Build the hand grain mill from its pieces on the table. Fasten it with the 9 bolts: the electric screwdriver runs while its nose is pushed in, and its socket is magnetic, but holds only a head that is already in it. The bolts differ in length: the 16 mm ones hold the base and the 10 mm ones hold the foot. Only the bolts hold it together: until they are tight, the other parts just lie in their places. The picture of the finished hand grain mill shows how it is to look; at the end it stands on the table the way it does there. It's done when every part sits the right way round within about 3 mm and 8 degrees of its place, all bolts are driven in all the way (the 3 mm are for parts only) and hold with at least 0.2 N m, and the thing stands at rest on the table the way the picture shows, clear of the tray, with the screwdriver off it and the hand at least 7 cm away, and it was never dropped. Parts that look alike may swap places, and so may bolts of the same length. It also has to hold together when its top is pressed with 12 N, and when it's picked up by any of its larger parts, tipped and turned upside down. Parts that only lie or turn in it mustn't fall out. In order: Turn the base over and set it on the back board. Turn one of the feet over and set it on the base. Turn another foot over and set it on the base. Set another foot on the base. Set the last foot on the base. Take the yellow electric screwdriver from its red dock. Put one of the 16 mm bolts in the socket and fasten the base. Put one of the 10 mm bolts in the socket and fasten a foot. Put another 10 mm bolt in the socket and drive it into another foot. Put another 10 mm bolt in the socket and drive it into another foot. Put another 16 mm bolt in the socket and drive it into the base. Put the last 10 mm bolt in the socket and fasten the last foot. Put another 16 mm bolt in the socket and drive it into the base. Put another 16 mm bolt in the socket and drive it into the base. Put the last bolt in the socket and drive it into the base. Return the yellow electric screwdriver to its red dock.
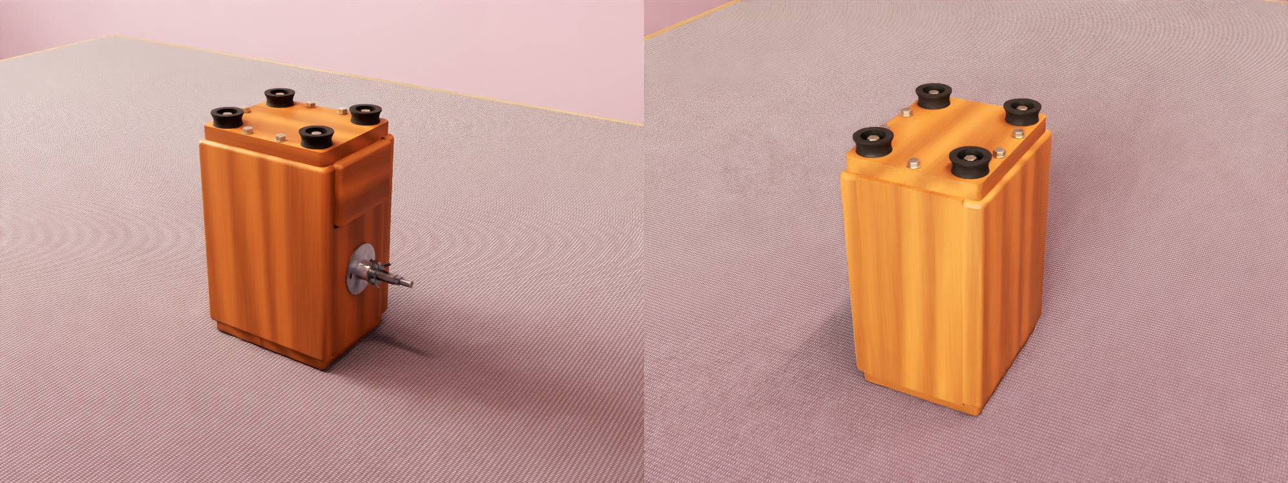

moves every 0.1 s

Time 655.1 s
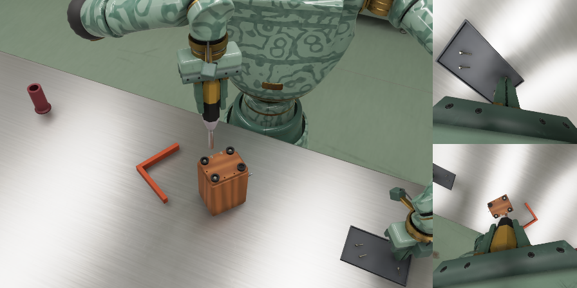C551 R498655400502599487403499477034e437627440 L605730354500600498599500512002e640652414

L496482494497515503500
L494478491496522505500
L491475491494527507500
L487474492493530507500
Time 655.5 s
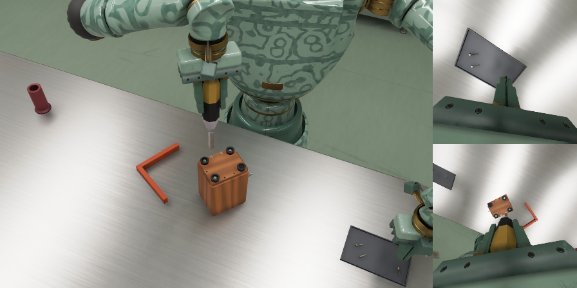C551 R498655400502599487403499477034e437627440 L602722351492600494598507483002e642650415

L484475496491532506500
L481476499490533506500
L480478502489533506500e509496505
L478481505489532505500
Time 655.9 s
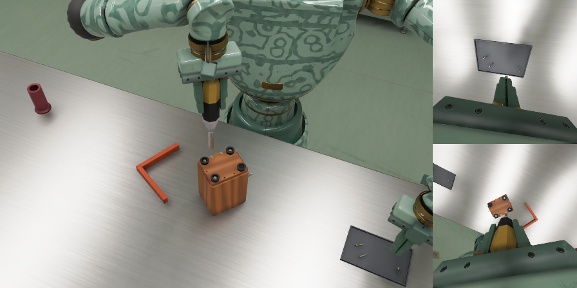C551 R498655400502599487403499477034e437627440 L594712350479597487579509439002e646649417

L477482508487532505500
L476484511486532504500
L475484513485532504500
L474486515484531503500
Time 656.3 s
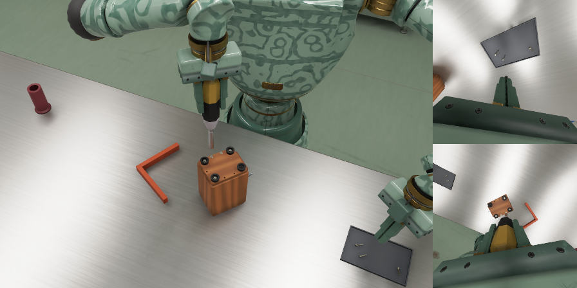C551 R498655400502599487403499477034e437627440 L584705355466592481543497410002e650650420

L475487516483530503500
L475489517482530502500
L476490517481529502500
L476491517480529501500
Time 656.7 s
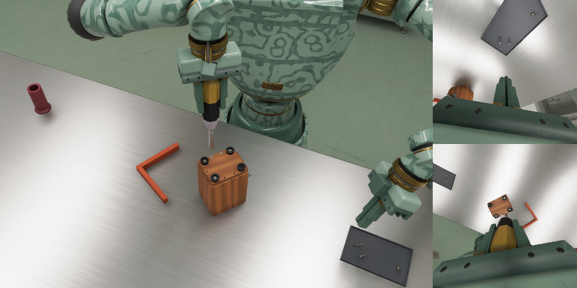C551 R498655400502599487403499477034e437627440 L574701361454586476502474404002e653653423

L476492518479528501500
R501498501 L476492518478527500500
R505498501 L476492519477527500500e505505506
R510497502 L476493519476526499500
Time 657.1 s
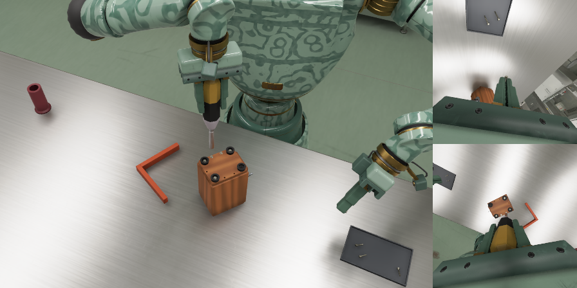C551 R499655400502599487403499477034e438627439 L565698369443577471467446423002e655655426

R516496503 L477494519476525499500
R523496504 L477495520475524499500
R528496504 L478495520474523498500
R532496505 L478495520473522498500
